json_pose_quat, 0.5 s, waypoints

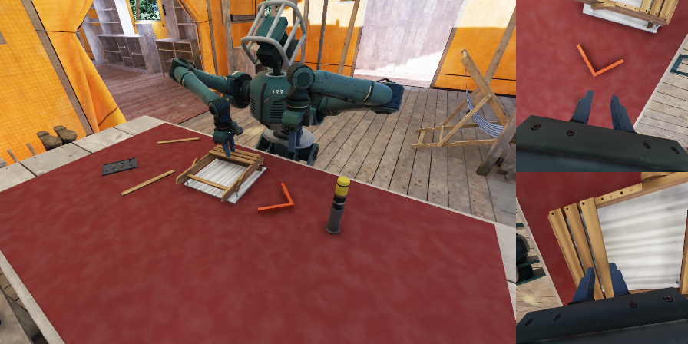R 363 -24 107, -17 -1 -99, 98 11 -17, 27. L 397 288 243, 0 -1 -100, -99 -10 0, 32. Base. Camera 996 571 598, -67 -48 -57, -57 82 -2
{"right": {"position": [0.363, -0.024, 0.107], "rotation": [0.058, -0.666, -0.741, 0.059], "gripper": 0.027}, "left": {"position": [0.397, 0.288, 0.243], "rotation": [0.002, 0.742, -0.670, 0.001], "gripper": 0.032}, "base": [0.000, 0.000, 0.000]}

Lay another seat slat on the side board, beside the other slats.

{"right": {"position": [0.350, -0.093, 0.117], "rotation": [0.053, -0.628, -0.775, 0.047], "gripper": 0.036}, "left": {"position": [0.398, 0.288, 0.243], "rotation": [0.008, 0.743, -0.669, 0.005]}}
